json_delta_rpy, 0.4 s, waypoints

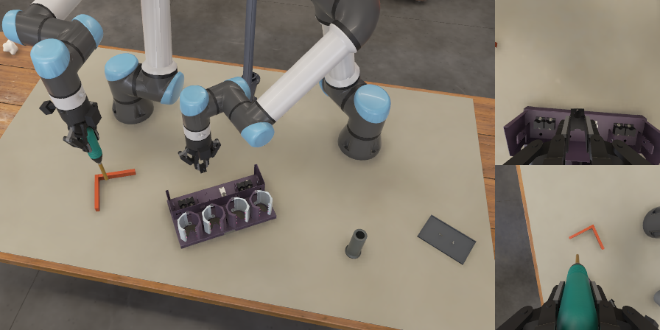R 469 -326 1096, 0 2 -100, -100 8 1, 36. L 334 -77 882, 0 -1 -100, -58 81 -1, 20. Camera 1122 219 2011, -58 -11 -81, -19 98 0

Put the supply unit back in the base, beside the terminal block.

{"right": {"position": {"x": 0.0, "y": 0.0, "z": 1.2}, "grip": 0.31}, "left": {"position": {"x": 48.9, "y": 26.1, "z": -6.9}, "rotation": {"roll": 0.1, "pitch": -0.4, "yaw": -4.3}, "grip": 0.12}}
